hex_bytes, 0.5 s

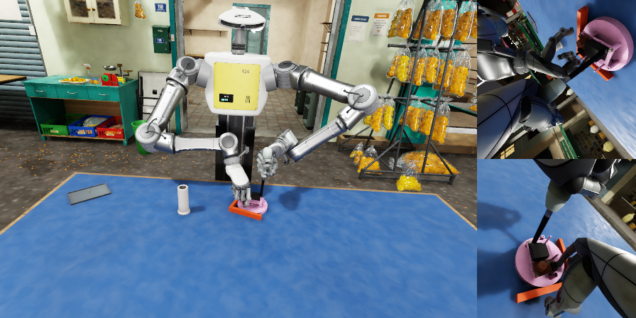R 35 600 888, -4 99 10, 47 11 -88, 43, tips 12 10 131, 16 90 132, 7 47 80, -11 43 71. L 140 448 838, 11 11 -99, 99 -11 9, 0, tips 19 -51 133, 17 -66 134, 7 -41 78, -10 -36 72. Base. Camera 628, 2 43 90, 100 -5 0

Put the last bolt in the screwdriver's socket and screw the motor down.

8008008008008008008668008008007FF8228048008008008008008007DE7FB7F3800800800FEB800800800800800800800800800800800800800800800
